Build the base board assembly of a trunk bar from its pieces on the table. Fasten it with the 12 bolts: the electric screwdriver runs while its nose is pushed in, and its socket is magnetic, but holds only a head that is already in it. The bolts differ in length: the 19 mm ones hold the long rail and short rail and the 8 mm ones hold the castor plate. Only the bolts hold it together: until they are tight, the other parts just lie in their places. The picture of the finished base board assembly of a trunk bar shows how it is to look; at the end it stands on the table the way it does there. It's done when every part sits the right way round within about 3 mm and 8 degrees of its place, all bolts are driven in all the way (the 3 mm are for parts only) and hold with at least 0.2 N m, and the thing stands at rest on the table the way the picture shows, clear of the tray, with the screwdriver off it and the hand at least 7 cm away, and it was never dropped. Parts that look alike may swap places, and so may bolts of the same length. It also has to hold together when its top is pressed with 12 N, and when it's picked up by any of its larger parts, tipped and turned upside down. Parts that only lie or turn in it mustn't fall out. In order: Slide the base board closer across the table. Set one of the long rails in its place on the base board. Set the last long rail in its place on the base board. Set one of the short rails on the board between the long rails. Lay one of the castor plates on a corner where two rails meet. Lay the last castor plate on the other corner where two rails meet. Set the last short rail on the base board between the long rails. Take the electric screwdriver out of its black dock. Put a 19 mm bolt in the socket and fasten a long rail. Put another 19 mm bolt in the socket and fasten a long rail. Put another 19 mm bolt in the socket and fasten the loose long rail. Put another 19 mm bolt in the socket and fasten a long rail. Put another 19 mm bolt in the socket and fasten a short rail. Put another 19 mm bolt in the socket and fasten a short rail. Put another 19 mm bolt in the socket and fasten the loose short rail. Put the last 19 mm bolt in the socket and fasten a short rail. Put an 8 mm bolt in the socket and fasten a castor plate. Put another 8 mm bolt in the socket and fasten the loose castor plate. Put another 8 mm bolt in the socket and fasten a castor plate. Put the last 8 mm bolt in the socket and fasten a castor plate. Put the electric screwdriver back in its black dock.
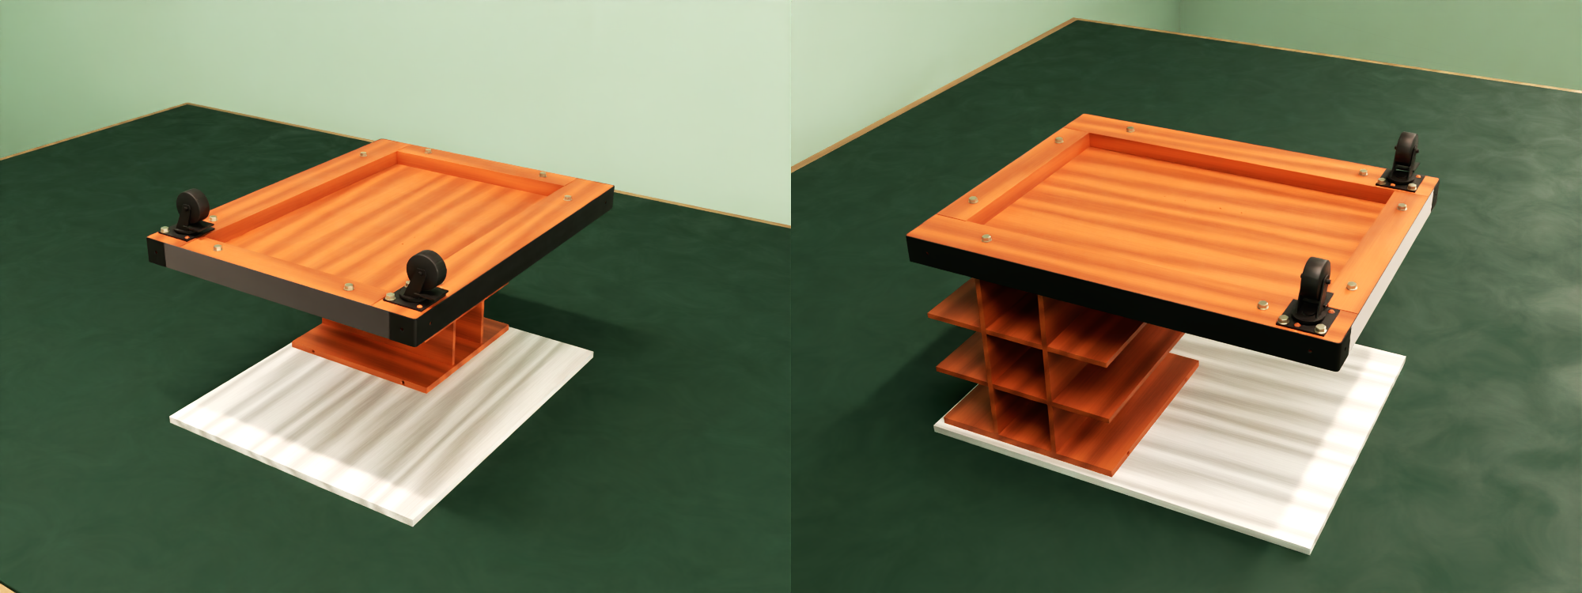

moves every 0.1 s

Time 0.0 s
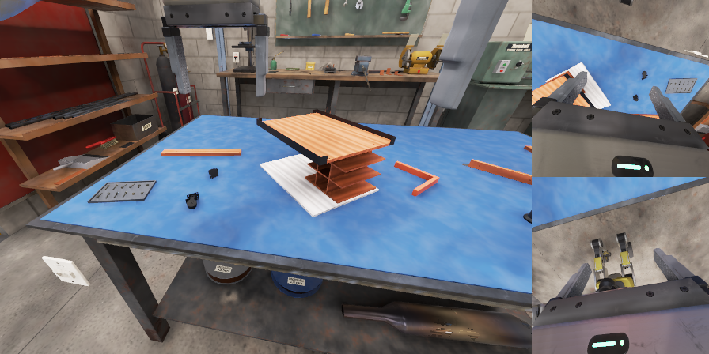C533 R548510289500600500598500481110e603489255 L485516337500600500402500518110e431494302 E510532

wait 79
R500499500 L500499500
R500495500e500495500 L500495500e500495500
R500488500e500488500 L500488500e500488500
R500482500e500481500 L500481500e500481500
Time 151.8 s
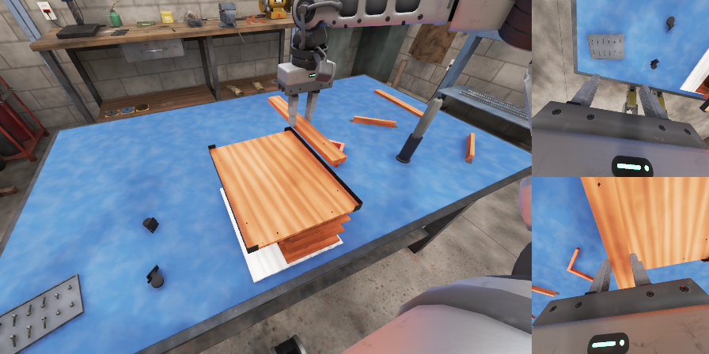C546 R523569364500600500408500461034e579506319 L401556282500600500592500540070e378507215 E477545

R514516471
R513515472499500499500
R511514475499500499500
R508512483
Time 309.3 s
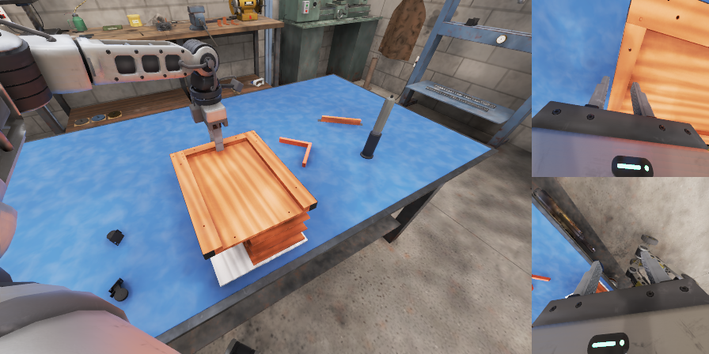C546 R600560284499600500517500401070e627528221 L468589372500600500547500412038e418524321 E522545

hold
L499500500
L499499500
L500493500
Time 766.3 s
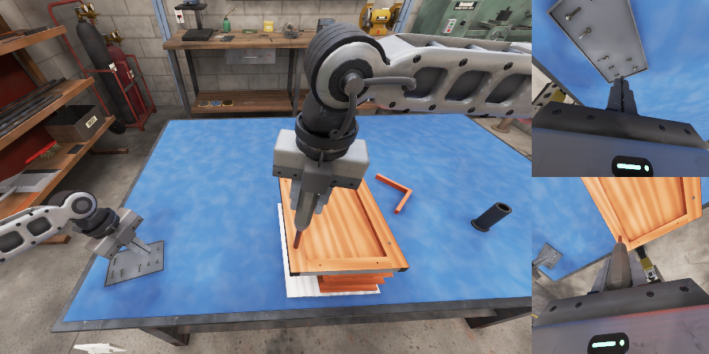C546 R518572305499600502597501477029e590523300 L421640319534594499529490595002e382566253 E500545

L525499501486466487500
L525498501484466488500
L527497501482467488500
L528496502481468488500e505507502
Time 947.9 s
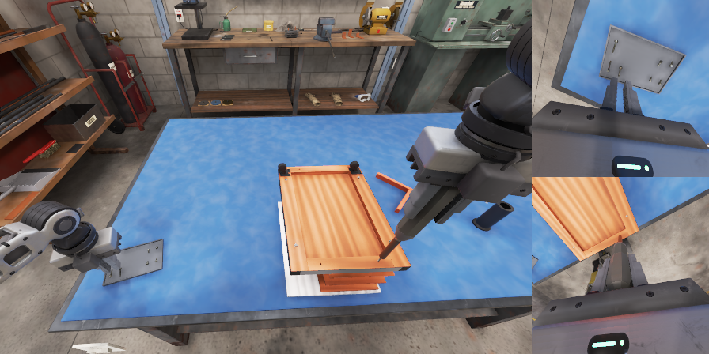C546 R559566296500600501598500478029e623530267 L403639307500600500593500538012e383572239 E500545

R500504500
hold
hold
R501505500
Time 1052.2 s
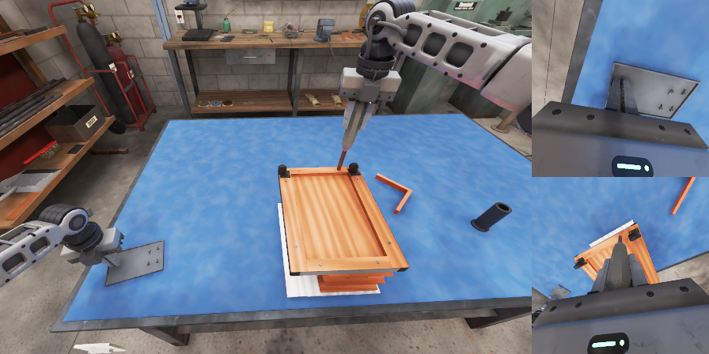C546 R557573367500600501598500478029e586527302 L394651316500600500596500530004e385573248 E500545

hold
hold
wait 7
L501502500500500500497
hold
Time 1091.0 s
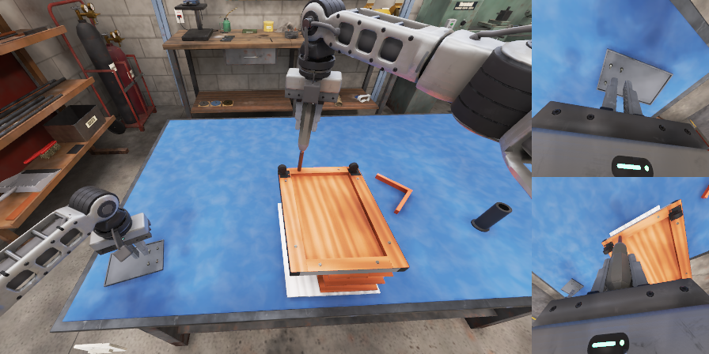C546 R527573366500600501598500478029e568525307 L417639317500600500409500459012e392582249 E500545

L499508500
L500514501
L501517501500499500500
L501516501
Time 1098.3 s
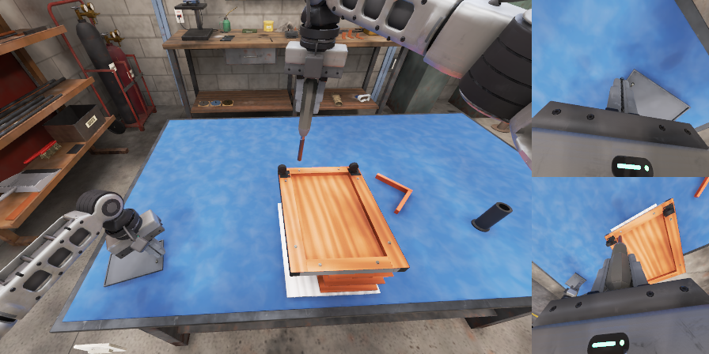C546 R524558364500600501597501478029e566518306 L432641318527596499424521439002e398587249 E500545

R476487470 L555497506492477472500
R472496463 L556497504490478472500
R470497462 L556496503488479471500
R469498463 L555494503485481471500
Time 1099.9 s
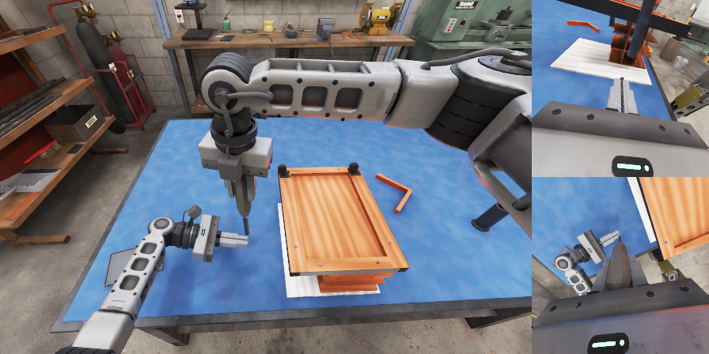C546 R489584320500600500597500478029e561528308 L489633322597523499499500400002e434603252 E500545

R499519500
R499510500
R499503500
hold
R500499500
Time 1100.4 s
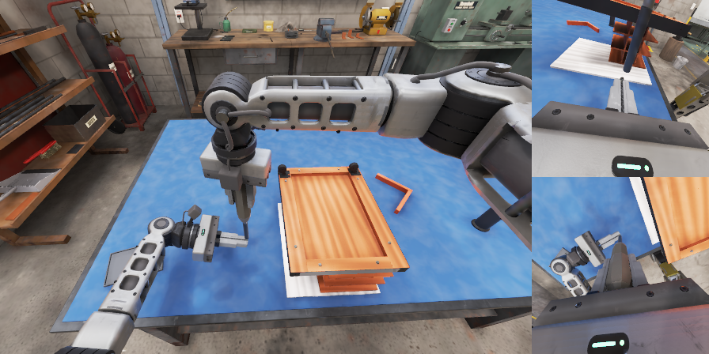C546 R489588320500600500598500478029e560531308 L489633322597523499499500400002e434603252 E500545

hold
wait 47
R500503501
R500507502
R499508502
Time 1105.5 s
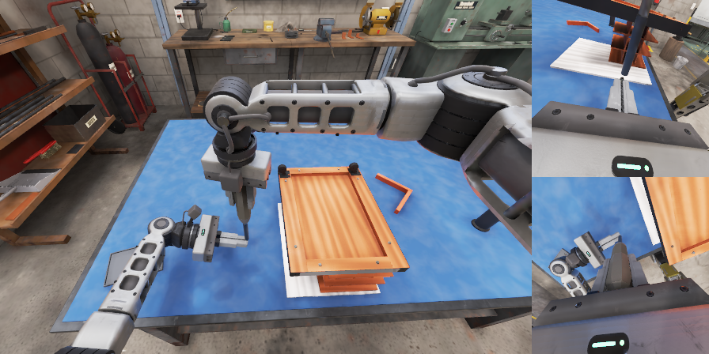C546 R489590321500600500598500478029e560532308 L489633322597523499499500400002e434603252 E500545

R499506502
R500506501
R500506499
R500506499
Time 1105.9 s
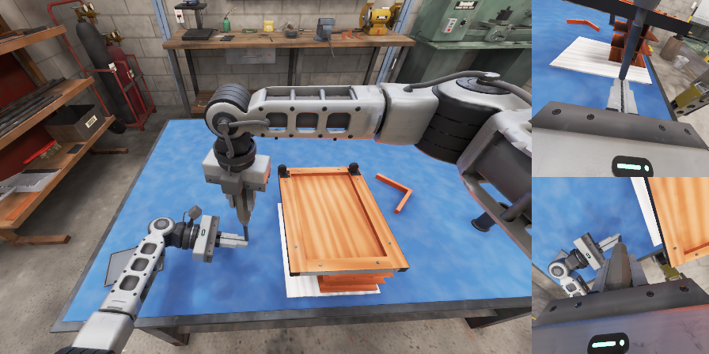C546 R489592321500600500598500478029e560533308 L489634321597524499499500400002e434603252 E500545

R500507500
R500507500
R500507500
R500506499 L501496500501500494500
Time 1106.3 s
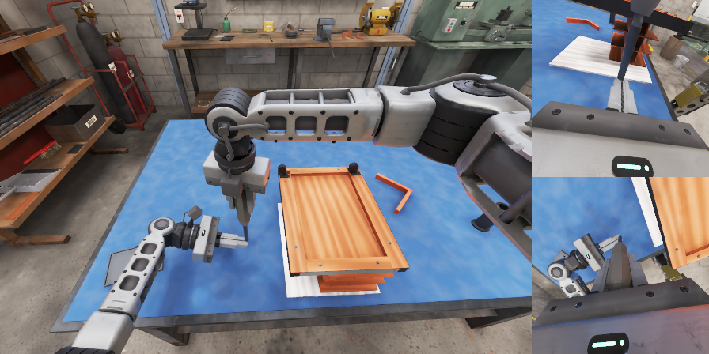C546 R488594321500600501598501478029e560534308 L489634321597524499499500400002e434603252 E500545

L501496500501499488500
L502496501500499484500
L502496501500500483500
R501505499 L501496500500500488500
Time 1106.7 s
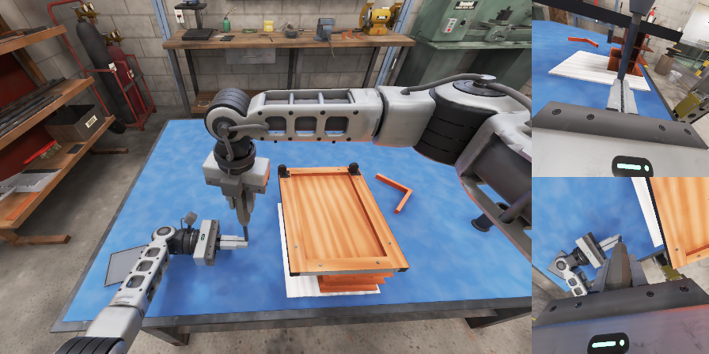C546 R489594321500600501598500478029e559534308 L489634321600505499499500400002e437603255 E500545

hold
hold
hold
R500501499
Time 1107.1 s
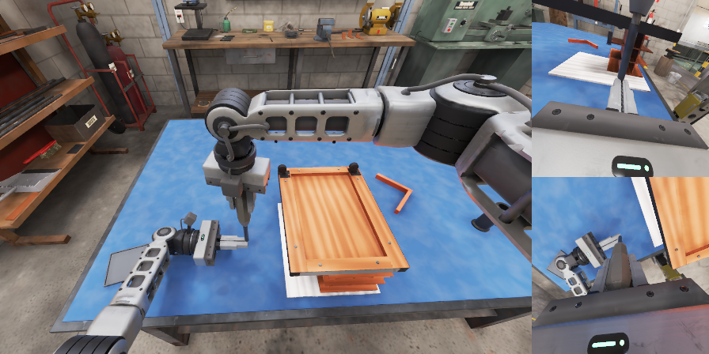C546 R489594321500600501598500478029e560534308 L489634321600505499499500400001e437602256 E500545

R500498500
R500498500
R500500500
hold
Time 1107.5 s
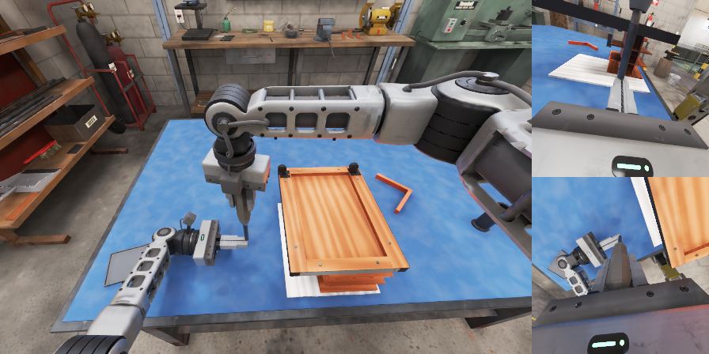C546 R489592321500600501598500478029e559533308 L489633321600503499499500400001e437602256 E500545

hold
hold
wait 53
R500501499
R499497499
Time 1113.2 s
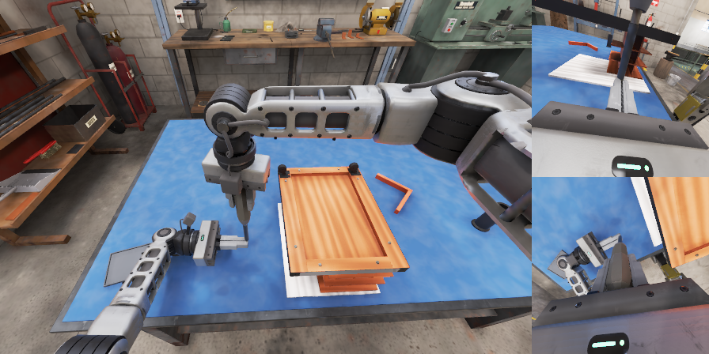C546 R489592321500600500598500478029e559533308 L489633321600502500500500400001e437602256 E500545

R499494499
R500493499 L500500500
R500493499
hold
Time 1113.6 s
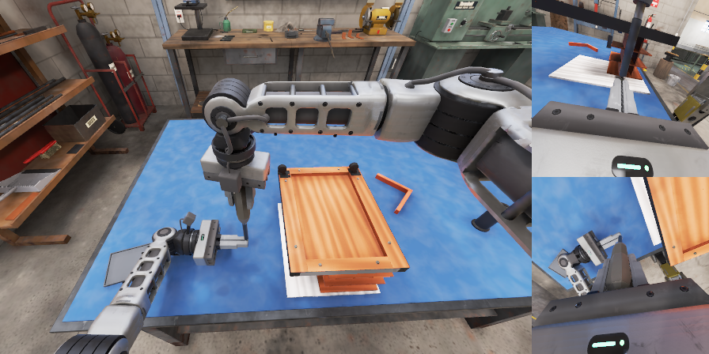C546 R488590321500600500598500478029e560532308 L489633322600502500500500400001e437602256 E500545

hold
hold
hold
hold
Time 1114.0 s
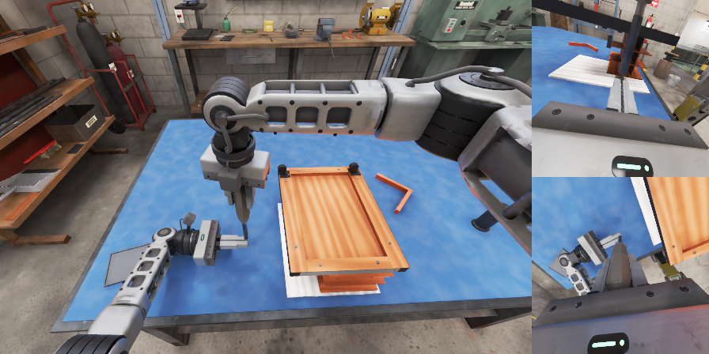C546 R488590321500600500598500478029e559532308 L489633321600502500500500400002e437602256 E500545

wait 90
R501500500
R502503499
R502505499
R500505500
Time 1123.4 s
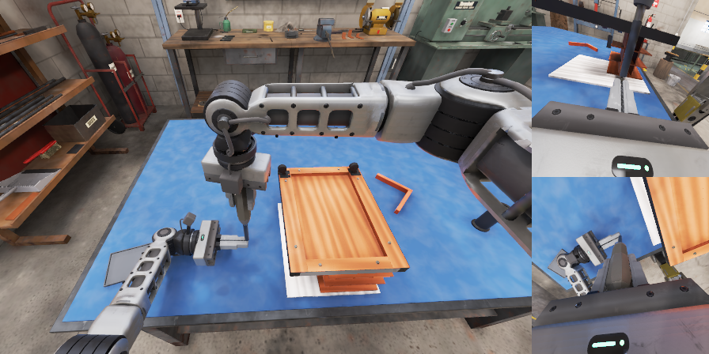C546 R489591321500600500598500478029e560533308 L489633321600502500500500400002e437602256 E500545

R499505500501501500500
R500505500
R501506500
R501506501
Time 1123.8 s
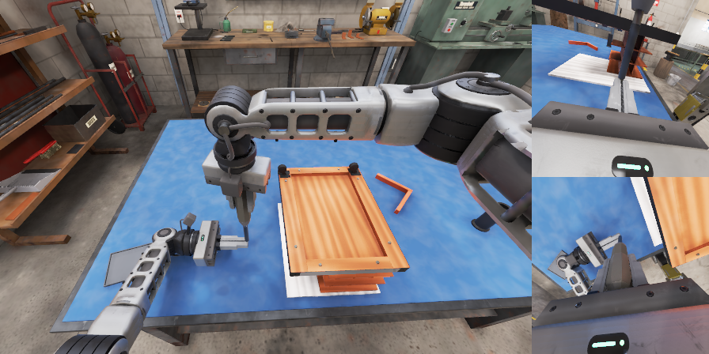C546 R489593321500600501597501477029e560534308 L489634321600503500500500400002e437602256 E500545

R500506501
hold
R500502499
R501498499
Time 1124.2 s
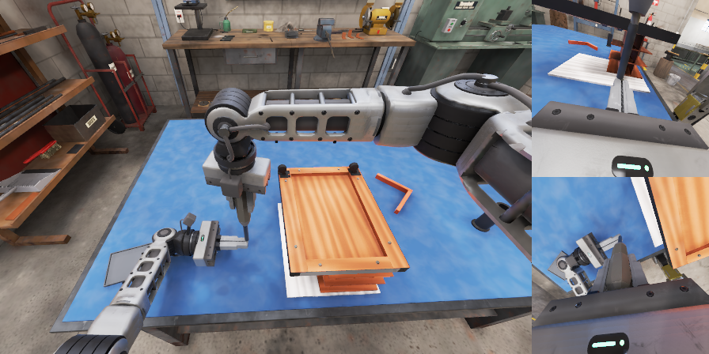C546 R489593321500600502597501477029e560534308 L489634321600502500500500400001e437602256 E500545

R501497499 L501498501
R501499500
hold
hold
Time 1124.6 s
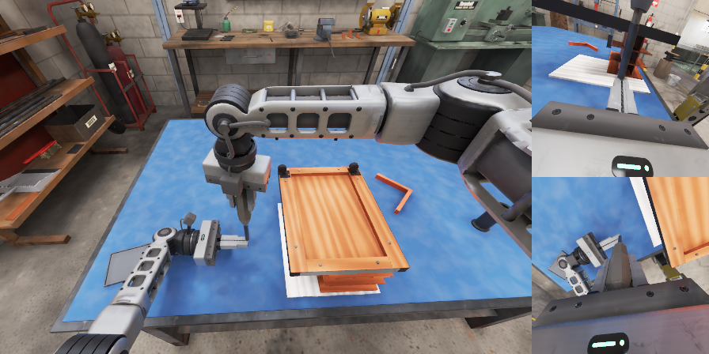C546 R489592321500600501597500477029e560533308 L489633322600502500500500400001e437602256 E500545

hold
hold
hold
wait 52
R499500499
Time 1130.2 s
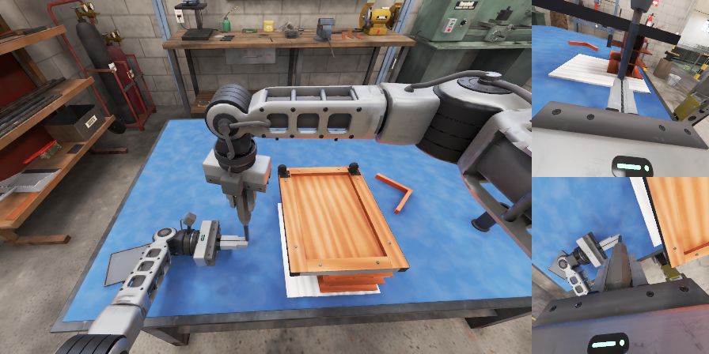C546 R489592321500600501597501477029e560533308 L489633321600502500500500400001e437602256 E500545

R499495499
R500490499
R500485500
R501484500
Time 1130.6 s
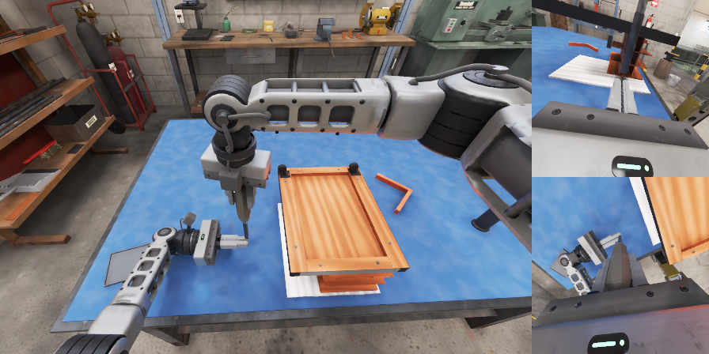C546 R489588321500600501597501477029e560532308 L489633322600502500500500400001e437602256 E500545

R501485500
R500487500
R500491500
hold
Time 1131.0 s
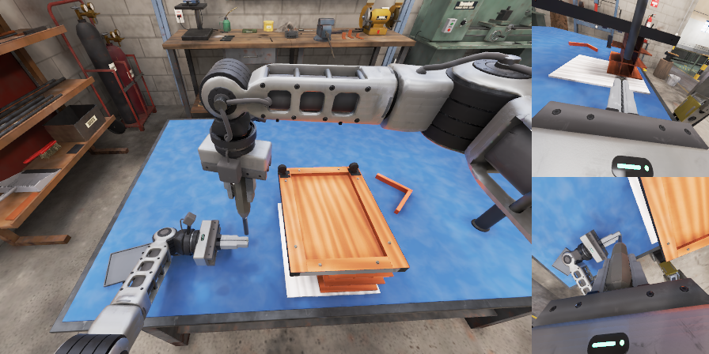C546 R489584321500600501597501477029e560529308 L489633322600502500500500400001e437602256 E500545

R500499500
hold
hold
hold
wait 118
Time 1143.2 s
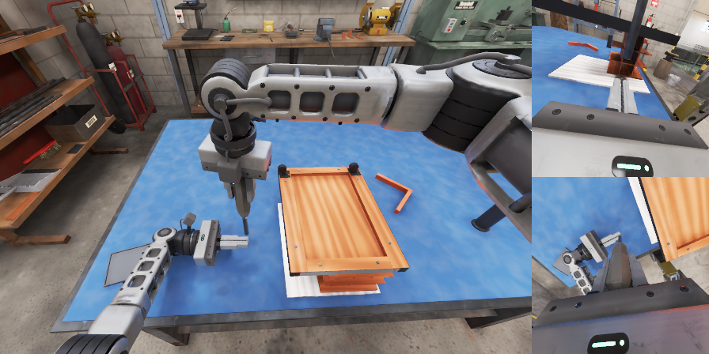C546 R489584321500600501597501477029e560529308 L489633322600502500500500400002e437602256 E500545

R500502500 L500501500500500503500
R501506500 L499501500500500507500
R501508500 L499501500500500506500
R500509500
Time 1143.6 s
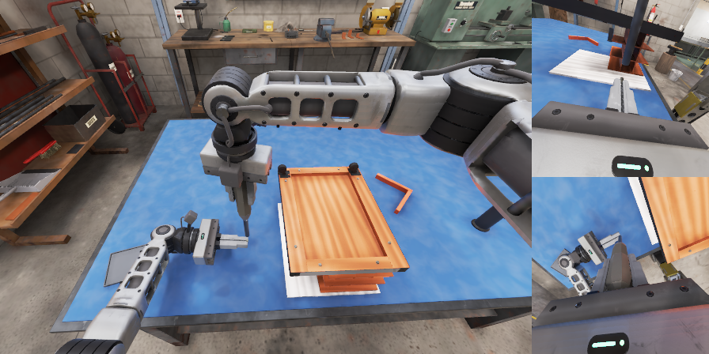C546 R489587321500600501597500477029e560530308 L489634322600509500500500400002e436603254 E500545

R500509500
R500508500
R501505500
hold
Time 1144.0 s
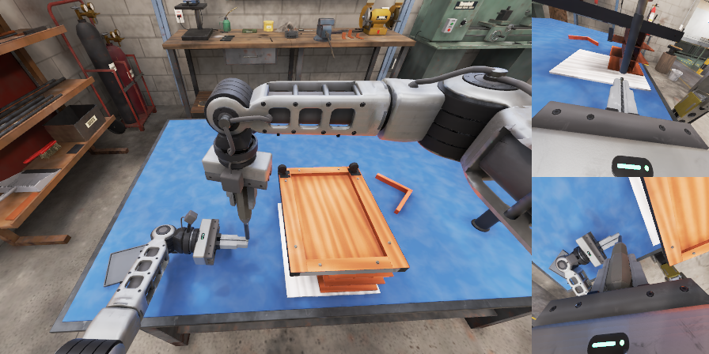C546 R489590321500600501597501477029e560532308 L489634322600509500500500400002e436603254 E500545

L500499500
hold
hold
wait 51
R499499499
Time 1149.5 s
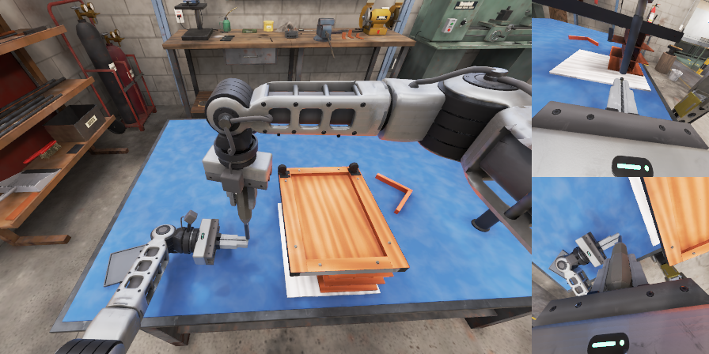C546 R489590321500600501597501477029e561532308 L489633322600509500500500400002e436603254 E500545

R498501499
R498502499
R499503500
R500503500
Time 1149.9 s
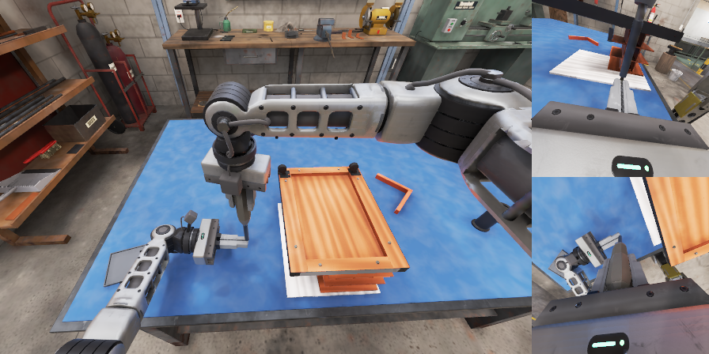C546 R489592321500600501597500477029e560533308 L489633322600509500500500400002e436603254 E500545

R500504500
R499503500
hold
R499501500
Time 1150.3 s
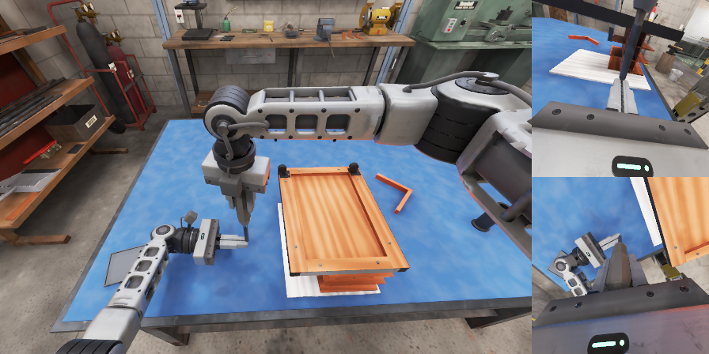C546 R489593321500600501597500477029e560533308 L489634322600509500500500400002e436603254 E500545

R500500500500499500500
hold
R500500500500500500500
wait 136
R500501500
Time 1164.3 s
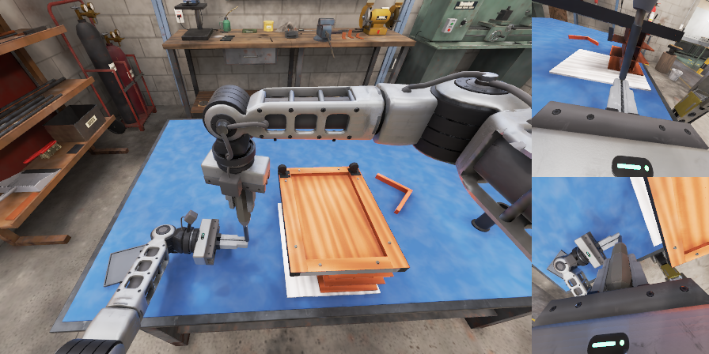C546 R489593321500600501597500477029e559533308 L489634322600509500500500400002e436603254 E500545

R499503500
R499504500
R499505500
R500505500
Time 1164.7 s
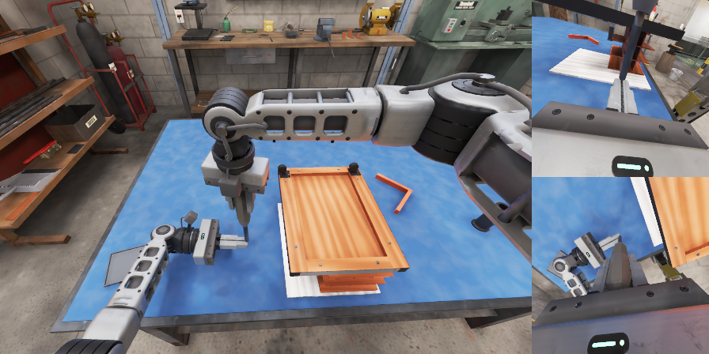C546 R488593321501600501597500477029e559534308 L489634322600509500500500400002e436603254 E500545

R500506500
hold
hold
R500503500
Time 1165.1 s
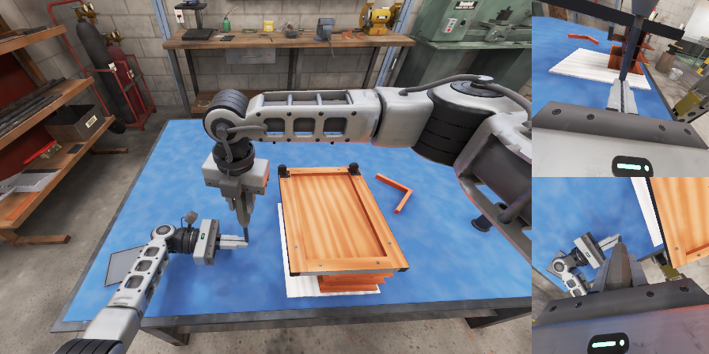C546 R488594321501600501597500478029e559534308 L489634322600510499499500400002e436603254 E500545

hold
R500502500
R500499500
R499497500
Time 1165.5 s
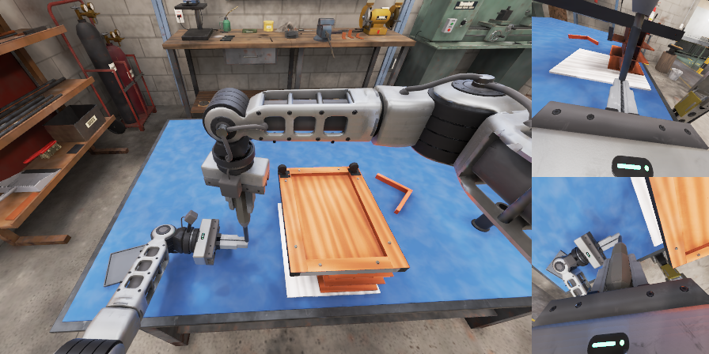C546 R488593321500600501597500478029e559534308 L489634322600509500500500400002e436603254 E500545

hold
hold
R500501500
hold
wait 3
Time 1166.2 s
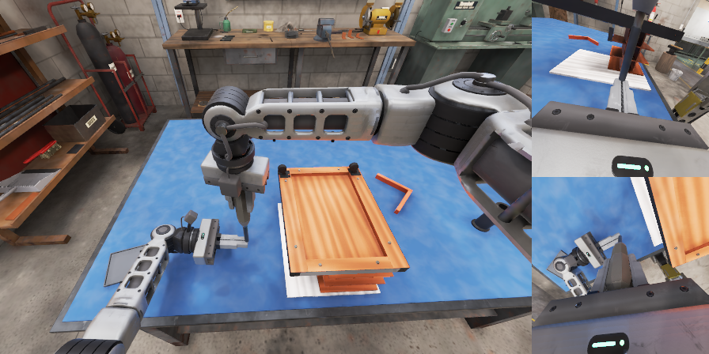C546 R488593321500600501597500478029e559534308 L489634322600509500500500400001e436603254 E500545

L500500499500500500515
L500500499500500500511
hold
hold
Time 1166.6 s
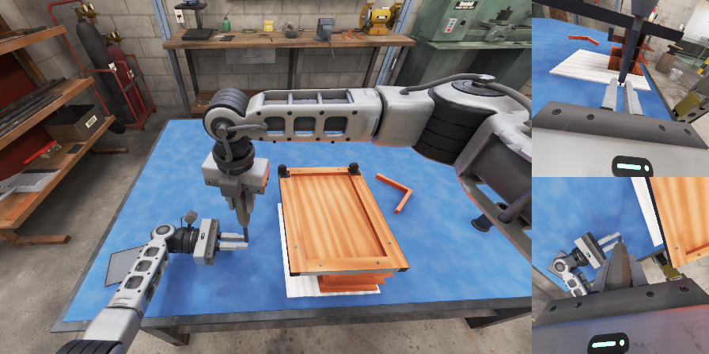C546 R488594321500600501597500477029e559534308 L489633322600509500500500400012e436603254 E500545

L500500500
hold
hold
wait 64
R500498500
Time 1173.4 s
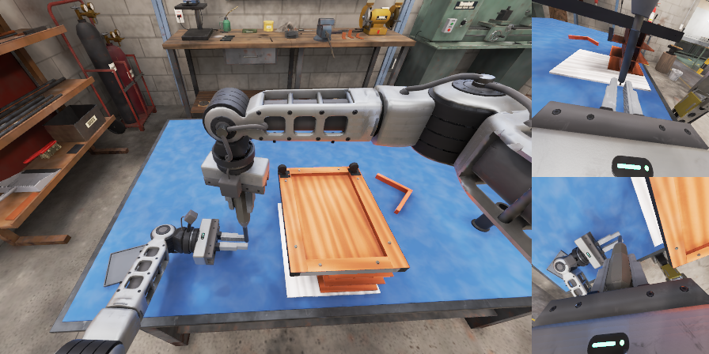C546 R488593321500600501597500477029e559534308 L489633322600509500500500400012e436603254 E500545

R500493500 L493500500
R499485501 L485499500502500501500
R499478501 L476497501510501503500
R500472500 L470497501519503506500
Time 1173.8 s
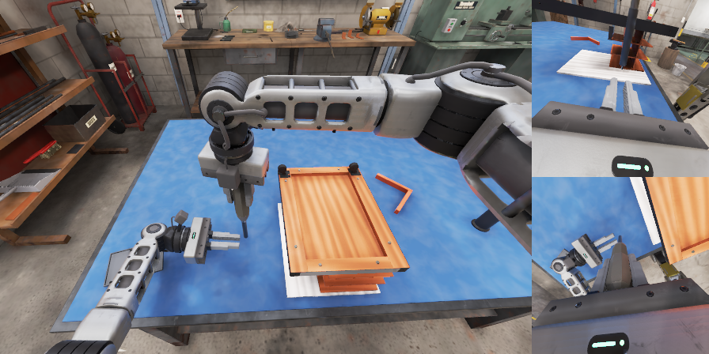C546 R488587321500600501597500477029e559531308 L482633322599512500498510400012e433602254 E500545

R500463499 L470498500528505509500
R499455499 L475499499533506511500
R498452499 L480501499535508512500
R499453501 L482502499535510512500
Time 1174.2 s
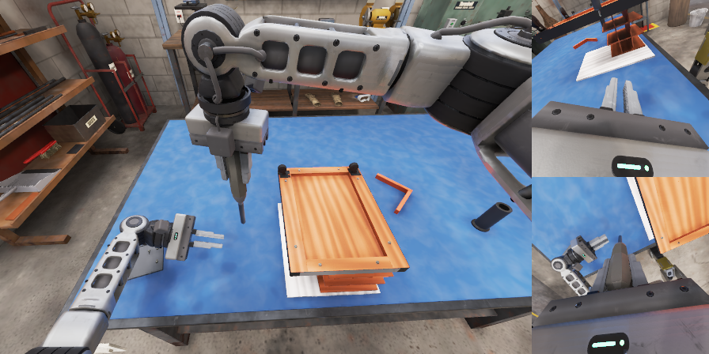C546 R488568321500600501597500478029e558522307 L472633322596528499484554417012e426601252 E500545

R507456505 L483502499535512512500
R517460509 L483502499534513512500
R528473516 L483503499533514512500
R536487522 L484503499533516512500
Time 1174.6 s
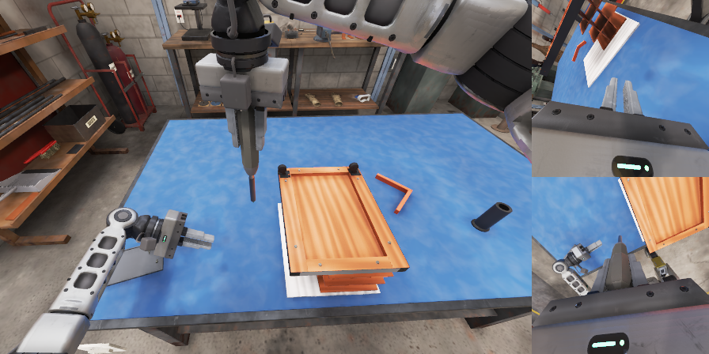C546 R496554326500600501597500478029e562515306 L464634321589545499459581458012e420600251 E500545

R541496523e532495495 L483502500532517512500
R542498522e533490492 L482501500531519512500
R542499522 L482501500530520512500
R542501524 L482500500529521512500
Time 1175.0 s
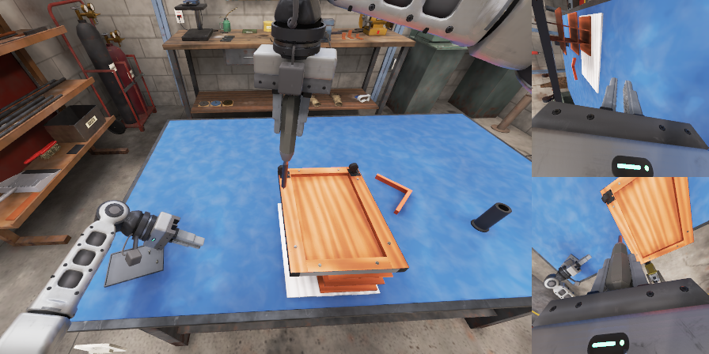C546 R514554335500600501597500478029e576513303 L457635322580560500440579510012e414597250 E500545

R543501525 L481500500528523512500
R543499524 L481501500528525512500
R543498525 L482500500527526512500
R542499527 L482500499525526512500
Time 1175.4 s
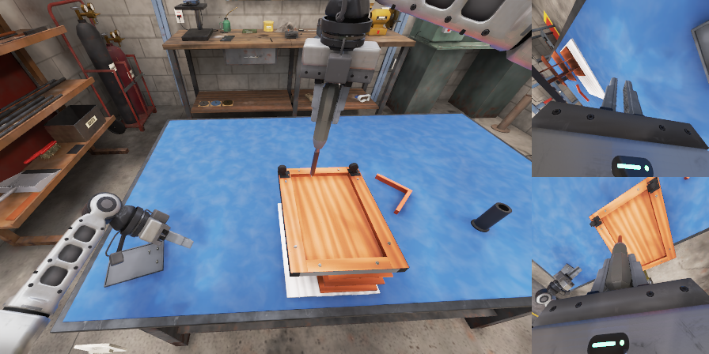C546 R533555346500600501597500478029e585516300 L449635321568574500442554561012e407594250 E500545

R542500527 L482500499523527512500
R542500525 L481500499522529512500
R542499525 L481499499521530512500
R540498524 L481499500520530512500
